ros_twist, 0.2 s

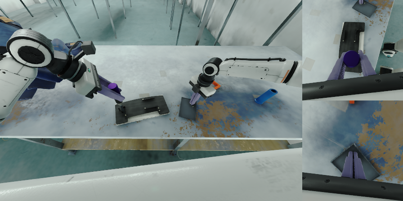R 478 -304 15, 0 0 -100, -95 -33 0, 2. L 430 99 200, 18 -47 -86, -94 -35 0, 37. Base. Head -6 54. Camera 143 -7 533, 59 -6 -81, -10 -99 0

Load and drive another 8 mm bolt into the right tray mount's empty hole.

right_twist: {linear: {x: 0.000, y: 0.000, z: 0.000}, angular: {x: 0.00, y: 0.00, z: 0.00}}
right_gripper: {position: 0.000}
left_twist: {linear: {x: 0.000, y: 0.000, z: 0.000}, angular: {x: 0.00, y: 0.00, z: 0.00}}
left_gripper: {position: 0.001}
cmd_vel: {linear: {x: 0.000, y: 0.000}, angular: {z: 0.00}}
head: {pan: 0.00, tilt: 0.00}
